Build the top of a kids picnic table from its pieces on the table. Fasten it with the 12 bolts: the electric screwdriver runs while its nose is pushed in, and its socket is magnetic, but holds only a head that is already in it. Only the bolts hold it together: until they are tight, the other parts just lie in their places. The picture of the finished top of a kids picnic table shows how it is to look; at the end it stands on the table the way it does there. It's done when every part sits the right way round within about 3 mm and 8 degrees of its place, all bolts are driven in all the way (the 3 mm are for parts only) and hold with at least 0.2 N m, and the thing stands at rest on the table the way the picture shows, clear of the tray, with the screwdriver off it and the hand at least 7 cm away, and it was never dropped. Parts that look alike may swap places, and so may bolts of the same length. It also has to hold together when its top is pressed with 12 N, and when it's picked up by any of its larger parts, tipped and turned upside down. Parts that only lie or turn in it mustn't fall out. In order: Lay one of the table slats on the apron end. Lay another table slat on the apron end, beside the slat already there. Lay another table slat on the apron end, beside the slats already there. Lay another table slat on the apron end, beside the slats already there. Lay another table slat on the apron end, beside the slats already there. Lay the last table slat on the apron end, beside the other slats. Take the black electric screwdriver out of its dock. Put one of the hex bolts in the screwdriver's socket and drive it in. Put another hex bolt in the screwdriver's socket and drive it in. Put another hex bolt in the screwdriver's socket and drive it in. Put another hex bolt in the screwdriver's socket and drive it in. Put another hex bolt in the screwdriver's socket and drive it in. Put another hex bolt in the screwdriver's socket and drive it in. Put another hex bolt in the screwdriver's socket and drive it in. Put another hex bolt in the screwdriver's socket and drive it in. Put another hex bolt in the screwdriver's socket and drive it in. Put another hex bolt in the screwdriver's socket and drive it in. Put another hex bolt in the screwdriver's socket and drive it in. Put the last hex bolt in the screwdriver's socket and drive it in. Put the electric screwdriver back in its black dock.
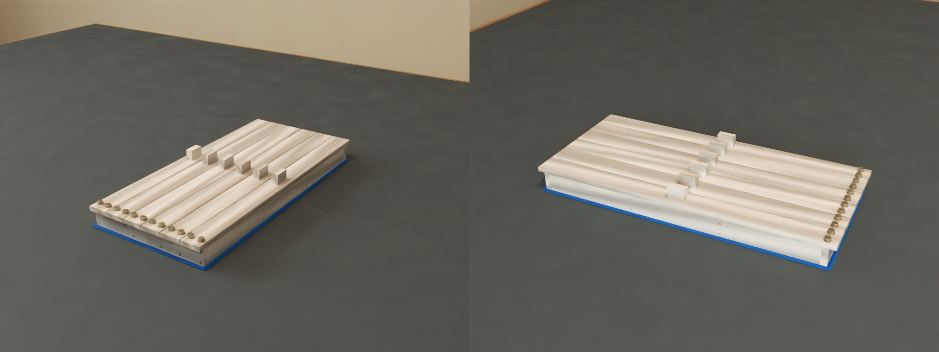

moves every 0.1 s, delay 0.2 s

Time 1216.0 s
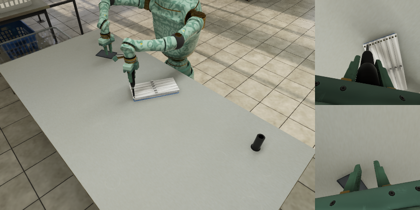C545 R409718604501600498440499420030e410646674 L461706509502600498531501595034e527660539

L501501500
L501502500
L501503500
L501504500
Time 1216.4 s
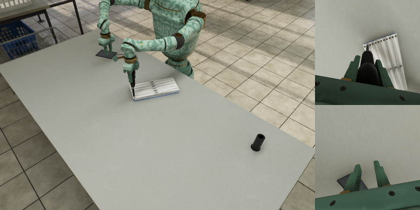C545 R409718604501600498440499420030e410646674 L461706509502600498531501595034e527660539

L501505500
L500504501
L500505501
hold
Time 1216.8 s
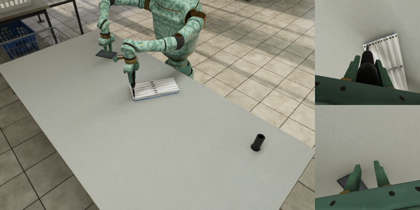C545 R409718604501600498440499420030e410646674 L461707509502600498531501595034e527660539

L500504500
hold
hold
hold
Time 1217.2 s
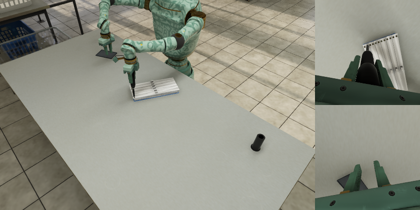C545 R409718604501600498440499420030e410646674 L461707509503600498531501595034e526661539

hold
hold
hold
hold
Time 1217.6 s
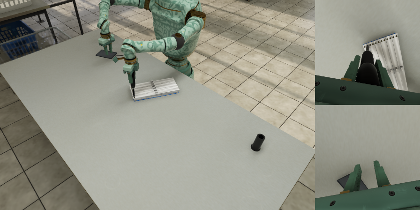C545 R409718604501600498440499420030e410646674 L461707509503600498531501595034e526661539

hold
hold
hold
hold
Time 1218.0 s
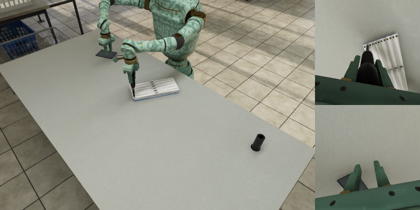C545 R409718604501600498440499420030e410646674 L461707509503600498531501595034e526661539

hold
hold
hold
L500501500500498500500
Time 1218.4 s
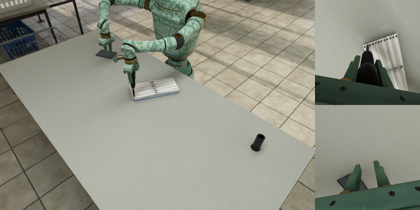C545 R409718604501600498440499420030e410646674 L461707509503600498531501595034e526661539

L500499500500497500500
L501498500500496500500
L501498501500497500500
L501497501500498500500
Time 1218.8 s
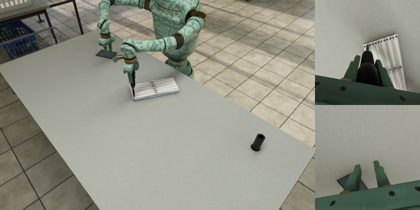C545 R409718604501600498440499420030e410646674 L461706509503600498529501596034e526660539

L500495500
L500493500
R501499501 L501490501
L501488501
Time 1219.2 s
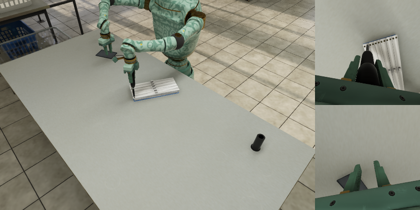C545 R409718603501600498440499420030e410646674 L461706508503600499526500597034e526660539

L501487500
L500485500
L501485501
L501490501
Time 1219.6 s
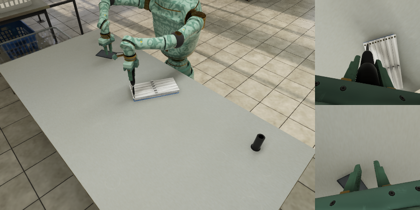C545 R409718603501600498440499420030e410646674 L461700508503600499526501597034e526657539

hold
hold
hold
hold
hold
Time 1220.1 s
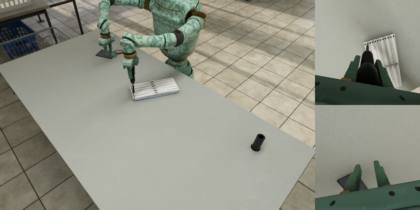C545 R409718604501600498440499420030e410646674 L461698508503600498526501597034e525656539

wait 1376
L500496501
L500493501
L501492501
L501493501
L501495501
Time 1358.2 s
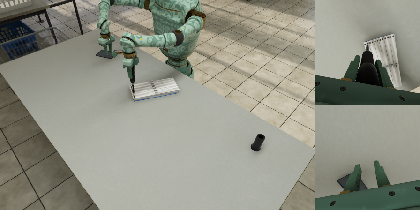C545 R409718603501600498440499420030e410646674 L461697509503600499526501597034e525655540

hold
hold
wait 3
B500504500
B500513500
